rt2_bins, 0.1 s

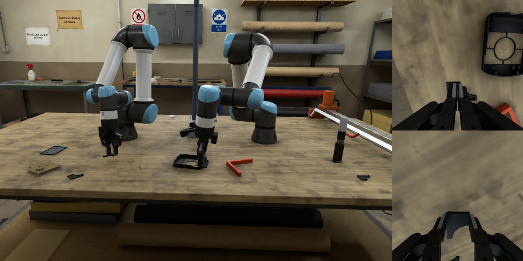R 428 -371 816, 14 5 -99, 46 88 11, 37. L 580 53 849, -12 -9 -99, -98 18 11, 1. Camera 1589 66 1260, -96 -3 -28, -4 100 1

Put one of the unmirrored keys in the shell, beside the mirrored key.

0 128 128 128 128 128 128 173 128 126 128 127 128 126 254
